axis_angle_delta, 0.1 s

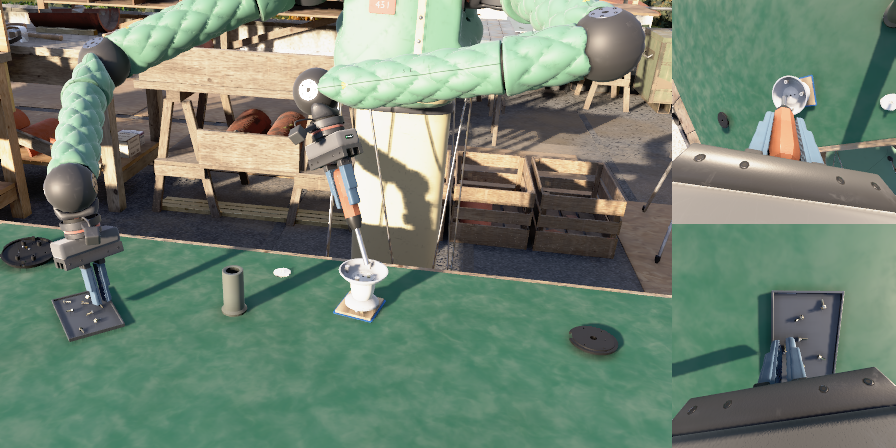R 824 -462 29, 13 21 -97, 84 -54 -1, 8. L 661 -33 202, 34 37 -86, -55 -67 -50, 29. Base. Camera 1753 144 668, -89 -16 -42, -19 98 3

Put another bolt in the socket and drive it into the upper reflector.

right position: 0.0 0.0 0.0; rotation: -0.59 0.25 -0.76 0.1; gripper: 0.9
left position: 0.0 0.0 0.1; rotation: 1.00 0.01 0.08 0.1; gripper: 0.0
